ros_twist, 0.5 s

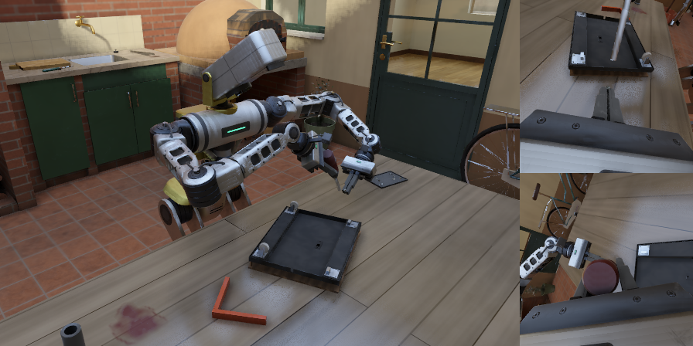R 404 134 230, 25 75 -62, 62 -61 -49, 35. L 378 267 90, 14 -82 -55, -99 -17 0, 2. Base. Camera 1088 -810 748, -66 62 -43, 68 73 1

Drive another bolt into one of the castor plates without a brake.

right_twist: {linear: {x: 0.000, y: 0.000, z: 0.000}, angular: {x: 0.00, y: 0.00, z: 0.00}}
right_gripper: {position: 0.025}
left_twist: {linear: {x: 0.011, y: -0.054, z: 0.004}, angular: {x: -0.06, y: 0.00, z: 0.02}}
left_gripper: {position: 0.000}
cmd_vel: {linear: {x: 0.000, y: 0.000}, angular: {z: 0.000}}
